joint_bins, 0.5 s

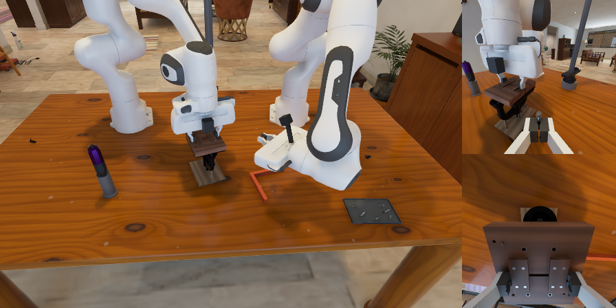R joints 36 4 10 143 -1 33 -151, 389 -25 160, 0 0 -100, -30 95 0, 65. L joints -2 33 6 117 51 107 25, 446 157 182, -70 -71 0, -71 70 0, 2. Camera 1118 3 669, -78 6 -63, 7 100 1

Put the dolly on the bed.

128 128 128 127 128 128 129 178 128 128 128 128 128 128 128 0
